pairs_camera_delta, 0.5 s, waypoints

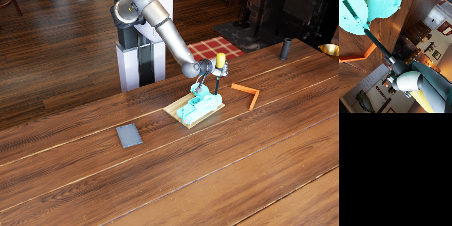R 251 -172 1240, 97 21 10, 3 -54 84, 0, tips 31 50 88, 16 28 67, 5 27 66, -7 23 62. Base. Camera 884, 1 -74 -67

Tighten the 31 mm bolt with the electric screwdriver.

position x=+0 y=+5 z=+5 rotation rx=+0.0 ry=-0.2 rz=+0.2 thumb thumb_x=-2 thumb_y=+11 thumb_z=-6 index index_x=+0 index_y=+9 index_z=-26 middle middle_x=+1 middle_y=+8 middle_z=-25 ring ring_x=-1 ring_y=+13 ring_z=-25 | base forward=+0 left=+0 turn_left=+0.0
